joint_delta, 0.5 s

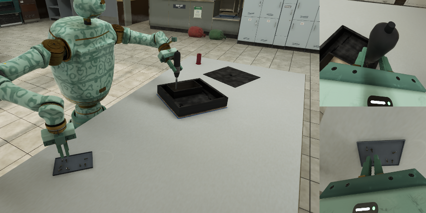R joints 70 86 -69 98 114 -94 74, 434 -520 812, 0 0 -100, 55 83 0, 9. L joints 83 44 -62 120 71 -88 76, 606 133 983, 73 -27 -62, -35 -94 0, 35. Torso joints 220. Base. Camera 1086 -910 1407, -43 75 -50, 87 49 0

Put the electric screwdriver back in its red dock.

R502499501507499494510501 L497507503501501508493465 B502516525
